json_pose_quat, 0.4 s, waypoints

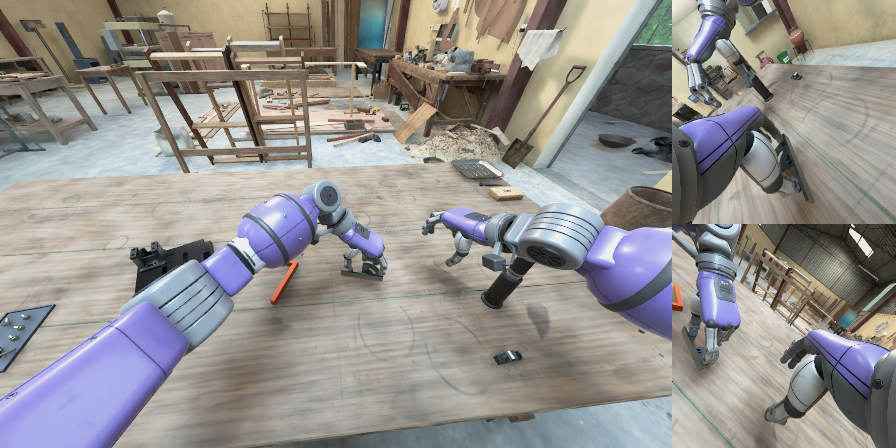R 520 -275 143, 26 6 -97, 93 25 26, 70, tips 15 4 125, 24 89 125, 6 89 126, -10 40 66. L 526 -110 60, -2 -4 -100, 28 96 -4, 40, tips 15 -9 125, 15 -85 125, 7 -45 63, -10 -43 56. Base. Head -5 41. Camera 184 -8 515, 75 -7 -65, -9 -100 0
{"right": {"position": [0.520, -0.275, 0.143], "rotation": [0.085, 0.603, 0.787, 0.101], "gripper": 0.070, "thumb": [0.015, 0.004, 0.125], "index": [0.024, 0.089, 0.125], "middle": [0.006, 0.089, 0.126], "ring": [-0.010, 0.040, 0.066]}, "left": {"position": [0.526, -0.110, 0.060], "rotation": [0.007, -0.144, -0.989, 0.021], "gripper": 0.040, "thumb": [0.015, -0.009, 0.125], "index": [0.015, -0.085, 0.125], "middle": [0.007, -0.045, 0.063], "ring": [-0.010, -0.043, 0.056]}, "base": [0.000, 0.000, 0.000], "head": [-0.086, 0.711]}

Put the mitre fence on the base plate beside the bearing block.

{"right": {"position": [0.520, -0.274, 0.144], "rotation": [0.086, 0.603, 0.787, 0.100], "index": [0.023, 0.090, 0.125], "ring": [-0.010, 0.041, 0.065]}, "left": {"rotation": [0.007, -0.144, -0.989, 0.022], "gripper": 0.025, "thumb": [0.016, -0.034, 0.122], "index": [0.017, -0.061, 0.122], "middle": [0.007, -0.044, 0.064]}, "base": [0.022, 0.056, -0.001]}
